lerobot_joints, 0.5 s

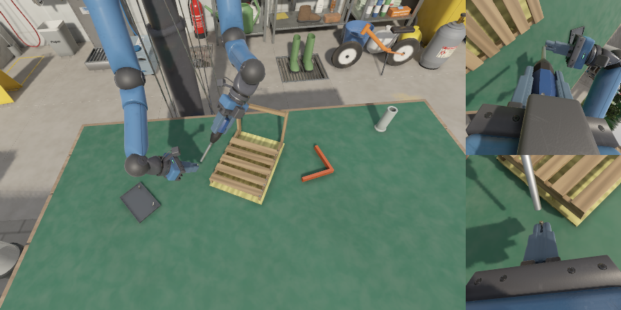R joints 21 15 62 44 -95 67, 492 -211 68, 3 73 -68, 100 -3 1, 2. L joints -21 15 92 36 -92 26, 493 -79 206, -1 -62 -78, -1 -78 62, 34. Torso joints 760. Base. Camera 994 -290 802, -52 26 -81, 53 85 -6
{"right_j1.pos": 21.2, "right_j2.pos": 15.3, "right_j3.pos": 62.5, "right_j4.pos": 43.5, "right_j5.pos": -94.8, "right_j6.pos": 67.4, "right_grip.pos": 2, "left_j1.pos": -20.6, "left_j2.pos": 14.9, "left_j3.pos": 92.3, "left_j4.pos": 36.3, "left_j5.pos": -91.6, "left_j6.pos": 26.4, "left_grip.pos": 36, "t1.pos": 759.6, "forward.pos": 0.0, "left.pos": 0.0, "turn_left.pos": 0.0}

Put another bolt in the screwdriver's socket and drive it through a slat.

{"right_j1.pos": 22.5, "right_j2.pos": 15.5, "right_j3.pos": 60.7, "right_j4.pos": 42.0, "right_j5.pos": -95.8, "right_j6.pos": 64.3, "right_grip.pos": 5, "left_j1.pos": -21.9, "left_j2.pos": 14.3, "left_j3.pos": 91.0, "left_j4.pos": 36.8, "left_j5.pos": -88.7, "left_j6.pos": 26.1, "left_grip.pos": 25, "t1.pos": 759.7, "forward.pos": -0.1, "left.pos": 0.0, "turn_left.pos": 0.0}
